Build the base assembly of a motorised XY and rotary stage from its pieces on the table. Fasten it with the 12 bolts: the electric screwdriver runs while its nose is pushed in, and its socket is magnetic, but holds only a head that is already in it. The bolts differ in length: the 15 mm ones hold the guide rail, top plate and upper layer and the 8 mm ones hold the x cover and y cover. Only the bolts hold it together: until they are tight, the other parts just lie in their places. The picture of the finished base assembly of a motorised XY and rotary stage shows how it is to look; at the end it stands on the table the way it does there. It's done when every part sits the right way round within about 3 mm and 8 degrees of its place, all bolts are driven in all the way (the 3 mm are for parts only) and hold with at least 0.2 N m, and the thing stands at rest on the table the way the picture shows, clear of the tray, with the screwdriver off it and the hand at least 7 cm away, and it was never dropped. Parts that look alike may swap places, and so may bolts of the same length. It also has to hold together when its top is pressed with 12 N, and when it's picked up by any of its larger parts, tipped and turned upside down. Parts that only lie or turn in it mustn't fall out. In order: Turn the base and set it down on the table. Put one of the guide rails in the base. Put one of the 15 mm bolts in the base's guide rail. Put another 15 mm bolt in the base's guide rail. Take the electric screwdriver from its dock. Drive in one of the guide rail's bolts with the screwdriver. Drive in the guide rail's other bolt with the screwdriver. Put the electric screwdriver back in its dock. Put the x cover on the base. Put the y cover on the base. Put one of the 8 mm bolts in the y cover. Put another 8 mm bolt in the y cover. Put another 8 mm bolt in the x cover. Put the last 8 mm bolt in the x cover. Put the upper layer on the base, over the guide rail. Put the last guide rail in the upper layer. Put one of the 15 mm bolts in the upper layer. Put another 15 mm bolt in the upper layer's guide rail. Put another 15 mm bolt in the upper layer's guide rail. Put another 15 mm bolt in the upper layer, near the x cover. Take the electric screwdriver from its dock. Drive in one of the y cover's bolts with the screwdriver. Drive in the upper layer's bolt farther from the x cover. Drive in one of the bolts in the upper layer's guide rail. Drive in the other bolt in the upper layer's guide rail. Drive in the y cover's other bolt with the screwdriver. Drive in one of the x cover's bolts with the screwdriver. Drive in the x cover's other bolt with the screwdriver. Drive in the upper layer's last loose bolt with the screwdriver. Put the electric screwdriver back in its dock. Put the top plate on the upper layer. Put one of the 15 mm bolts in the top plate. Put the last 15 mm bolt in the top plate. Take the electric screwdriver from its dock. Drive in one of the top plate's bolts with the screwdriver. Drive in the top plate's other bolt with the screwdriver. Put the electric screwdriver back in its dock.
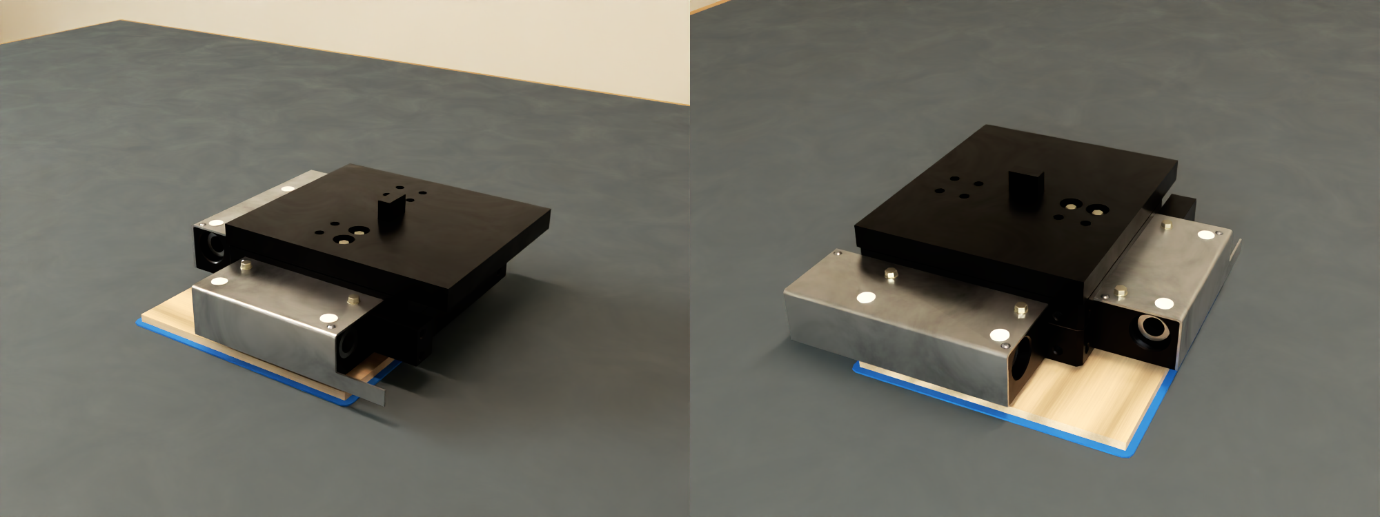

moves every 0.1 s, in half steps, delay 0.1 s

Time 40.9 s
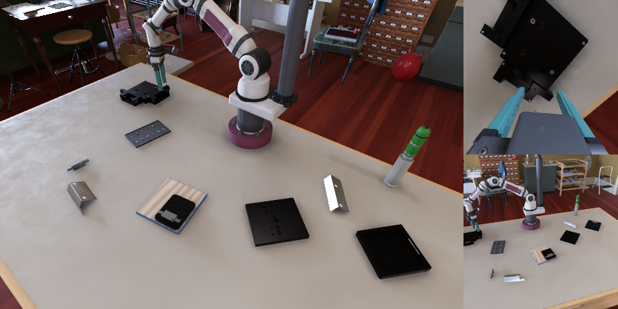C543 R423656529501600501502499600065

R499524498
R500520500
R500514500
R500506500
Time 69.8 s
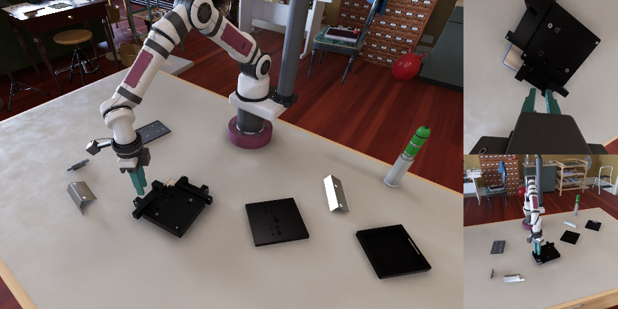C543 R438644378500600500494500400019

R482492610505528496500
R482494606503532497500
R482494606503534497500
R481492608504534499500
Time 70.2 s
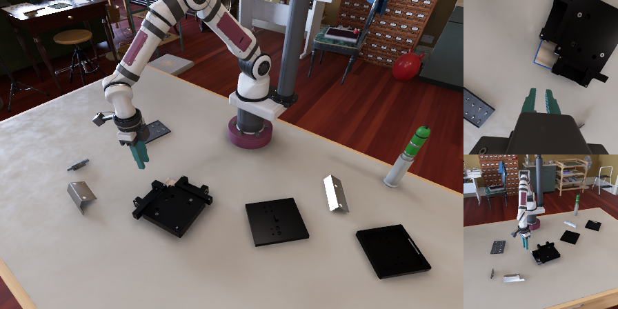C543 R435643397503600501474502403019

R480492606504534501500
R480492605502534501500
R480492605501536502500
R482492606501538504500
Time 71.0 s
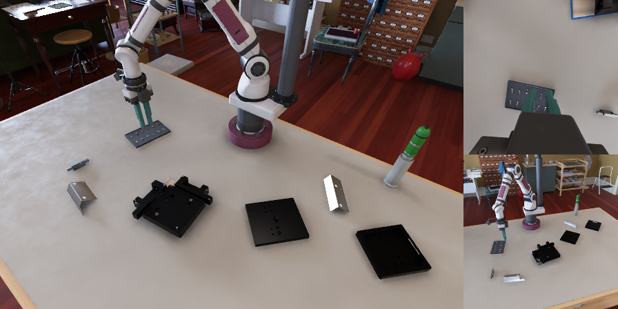C543 R427640441500600498431499428019

R495498525
hold
hold
hold
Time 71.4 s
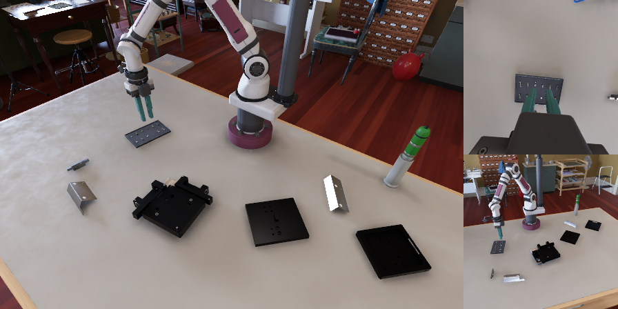C543 R426639445499600499427499432019

hold
hold
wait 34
R500500500500506500500
R502502501500516500500
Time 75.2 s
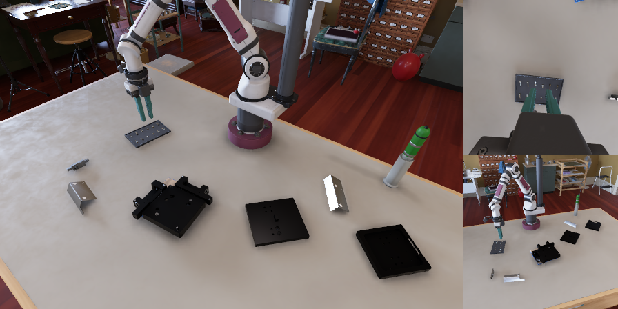C543 R426639445499600500427499432019

R503504503500530500500
R504504505500548500500
R504506507500560500500
R504508507500566500500
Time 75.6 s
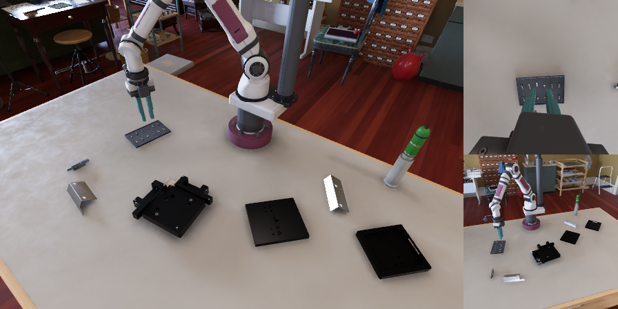C543 R427640447498600500408499460019

R504508507500568500500
R504508507502568499500
R506508505501568498500
R504508505500570500500
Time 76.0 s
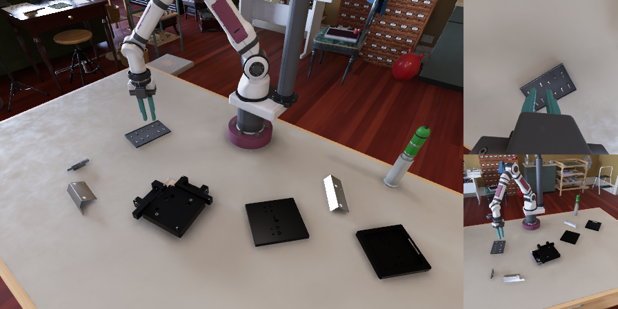C543 R428642448499600501401499510019

R504508507500570500500
R504508507500570500500
R504508505500568500500
R504508505500568500500
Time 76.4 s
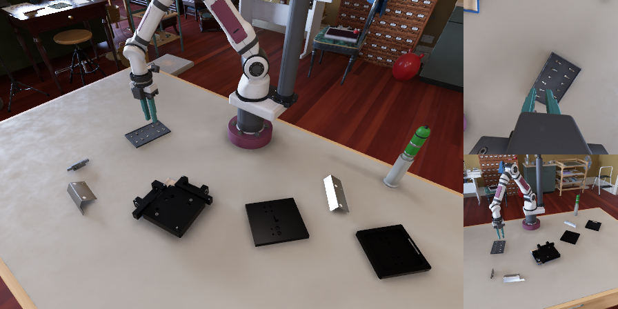C543 R429644450499600501415499553019

R504508507500568500500
R506508506500570500500
R506508506499570498500
R504508505499570498500
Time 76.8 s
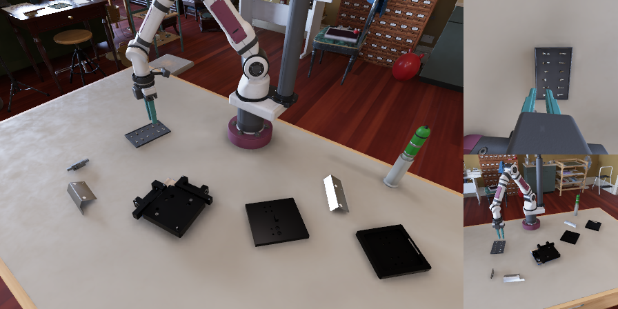C543 R430645451500600501452499588019

R504508505502568499500
R506508506502568499500
R504508507500568500500
R504510505500570500500
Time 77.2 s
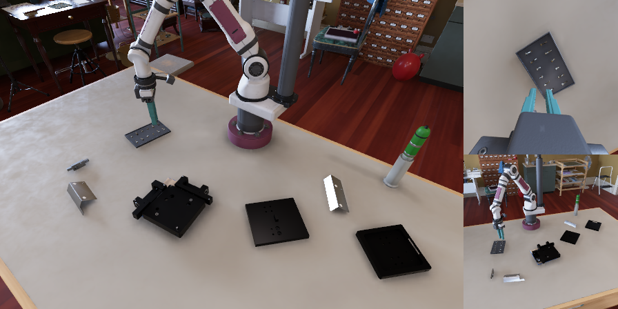C543 R432647453501600501502499600019

R504510505500570500500
R504508505500568500500
R504514505500562500500
R504524505500552500500
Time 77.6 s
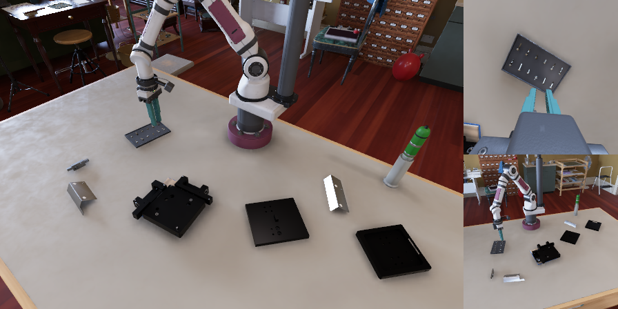C543 R433649454501600500550500586019

R503530503500536500500
R502534501500518500500
R502528501
R500514500
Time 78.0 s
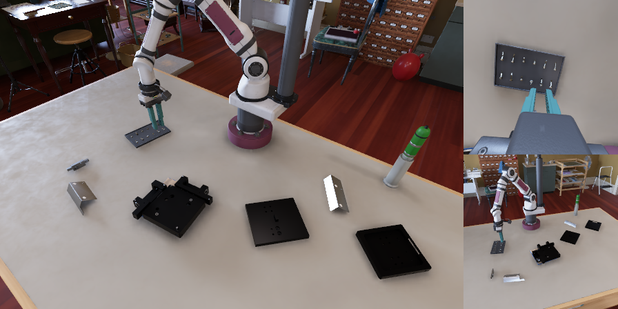C543 R433656454501600500568499573019

R500504500
hold
hold
hold
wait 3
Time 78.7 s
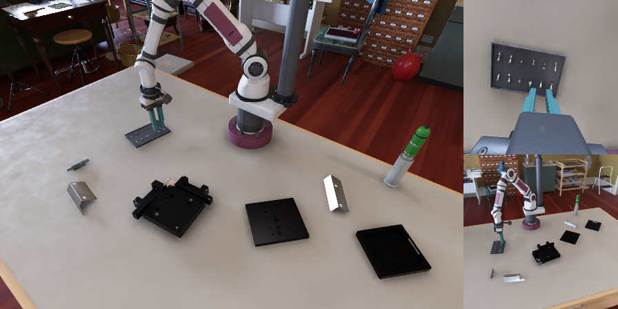C543 R433657454501600500568500573019

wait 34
R500502500500500500494
R500510500500498500500
R498520501501496502500
R498520501
R500514500
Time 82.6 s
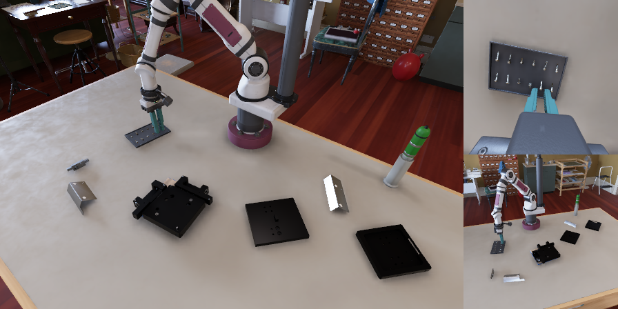C543 R433660454500600500567500574013

R500510500
R500510500
hold
hold
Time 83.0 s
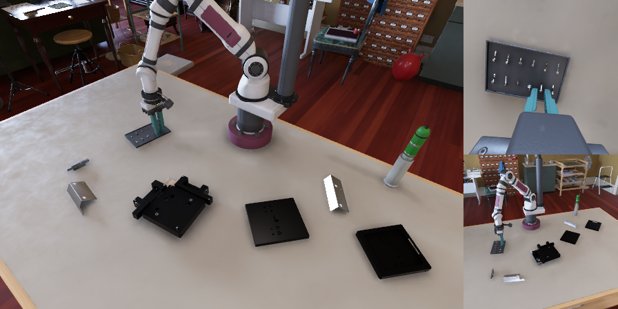C543 R433662454500600500567500574013

R500504500500500500487
hold
hold
hold
hold
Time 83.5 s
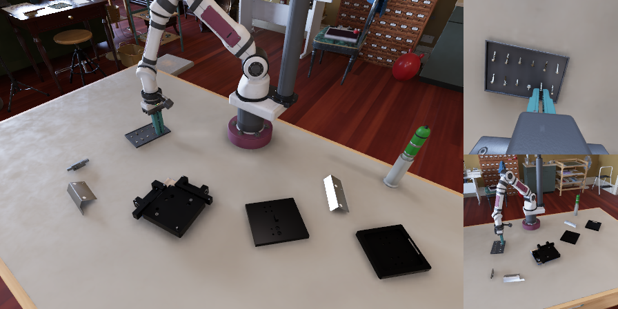C543 R433662454500600500567500574006

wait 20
R500494500
R498476499
R500458494501492498500
R501452483505478494500
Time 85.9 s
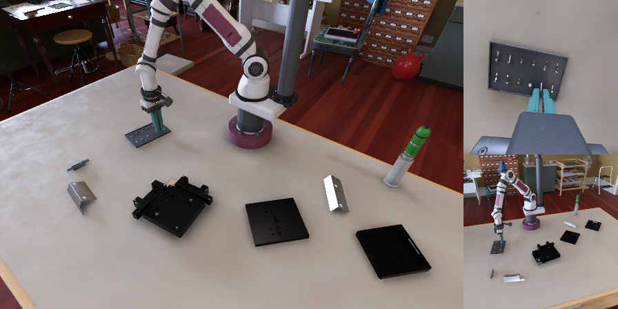C543 R433657454501600500565499576006

R501460470508462491500
R504478459509446487500
R509490453512436484500
R509496453514432483500
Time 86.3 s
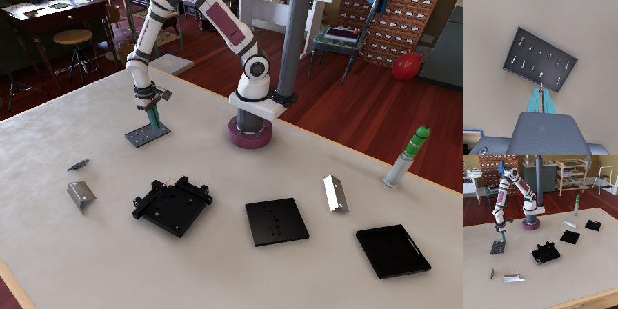C543 R434651446508599509533489594006

R509496453514432483500
R511494453514434483500
R510494451516436483500
R510494451518436482500
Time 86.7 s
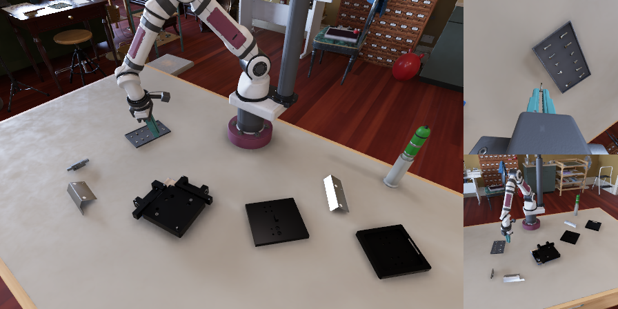C543 R436650436511596526483476596006

R510494451520436483500
R511496453523436485500
R513496452524436484500
R514496450524438484500
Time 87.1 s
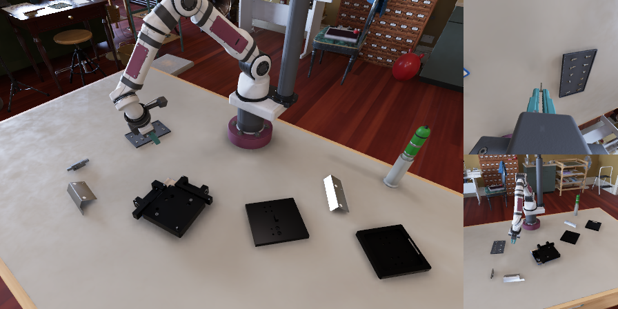C543 R438649424504587549433466566006

R513496448526440484500
R515494447529440485500
R517494447531440486500
R517494447533440486500
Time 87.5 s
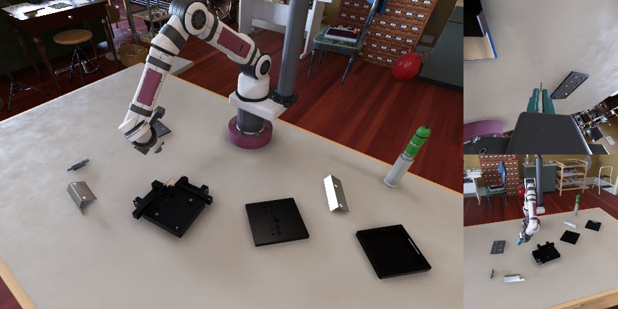C543 R441647413489576564411465528006

R518494444536442487500
R520494442539444490500
R521492439541444492500
R520492437542446493500
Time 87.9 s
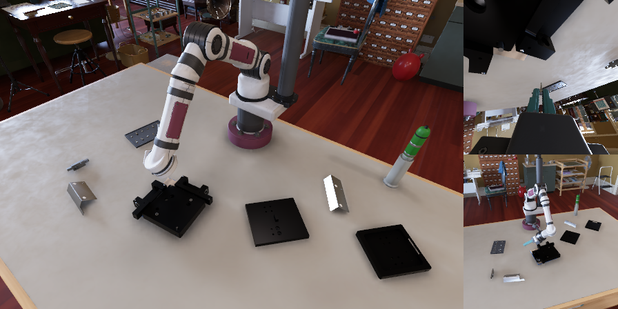C543 R445645398462555574408474472006

R526492434545448497500
R531492430546448500500
R535492422547450504500
R536490414547454509500
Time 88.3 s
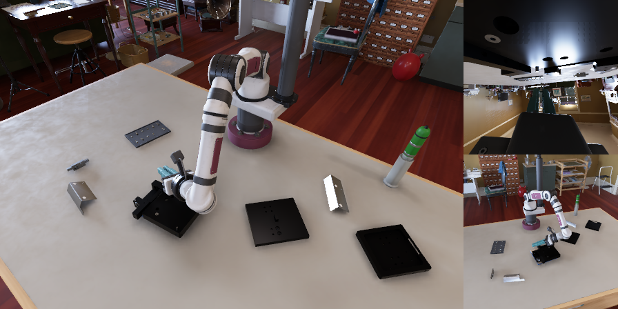C543 R452644382434529570425490434006

R535498422539462511500
R527514444526474509500
R513528469512486507500
R503534489
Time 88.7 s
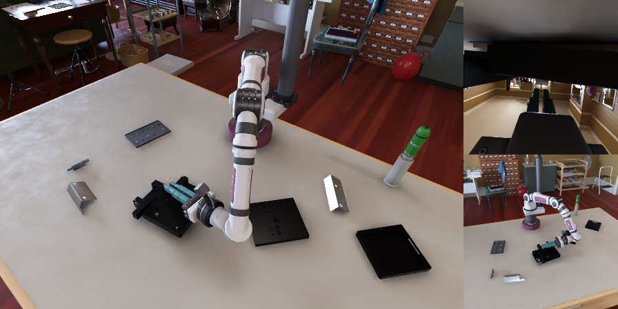C543 R457647371422513562438498422006

R500530500
R501520502
R500510500
hold
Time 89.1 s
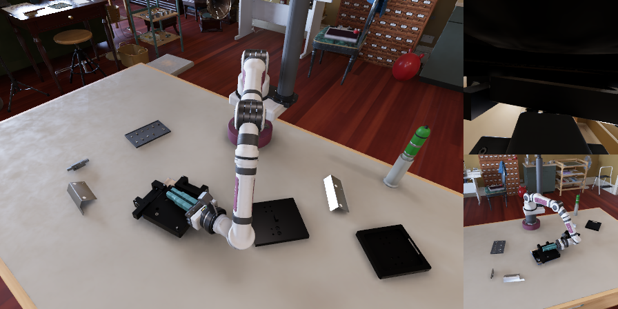C543 R458651371422513561438498422006

R500502500
hold
R500500500502500499500
hold
hold
